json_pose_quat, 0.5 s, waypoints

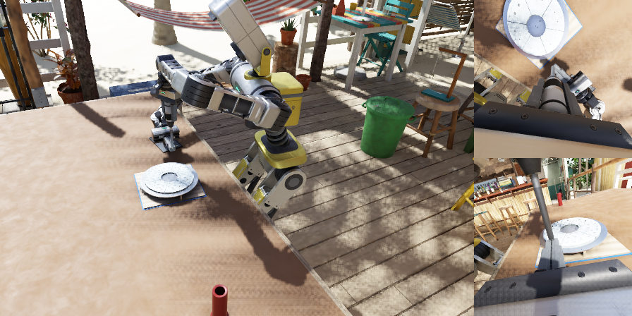R 379 -33 81, -14 98 -12, 99 14 0, 1. L 379 -23 227, 0 0 -100, 62 -79 -1, 33. Base. Camera 498 1232 873, -25 -79 -55, -96 28 4
{"right": {"position": [0.379, -0.033, 0.081], "rotation": [0.500, -0.492, -0.566, -0.433], "gripper": 0.001}, "left": {"position": [0.379, -0.023, 0.227], "rotation": [0.003, -0.945, -0.327, 0.002], "gripper": 0.033}, "base": [0.000, 0.000, 0.000]}

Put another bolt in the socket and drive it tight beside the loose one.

{"right": {"rotation": [0.501, -0.491, -0.565, -0.434], "gripper": 0.000}, "left": {"position": [0.382, -0.016, 0.241], "rotation": [0.001, -0.945, -0.327, 0.001], "gripper": 0.023}}
